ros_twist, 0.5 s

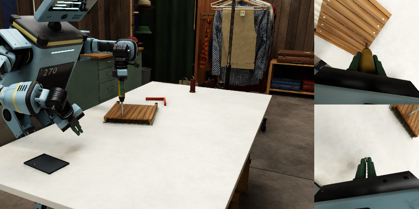R 514 -309 832, -2 56 -83, 39 77 51, 6. L 511 38 933, 0 0 -100, 64 -77 0, 34. Base. Camera 1361 -1259 1328, -43 86 -29, 89 45 2

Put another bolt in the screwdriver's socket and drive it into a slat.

right_twist: {linear: {x: -0.010, y: 0.170, z: 0.026}, angular: {x: 0.51, y: 0.52, z: -0.54}}
right_gripper: {position: 0.000}
left_twist: {linear: {x: 0.000, y: 0.000, z: -0.002}, angular: {x: 0.00, y: 0.00, z: 0.00}}
left_gripper: {position: 0.025}
cmd_vel: {linear: {x: 0.000, y: 0.000}, angular: {z: 0.000}}
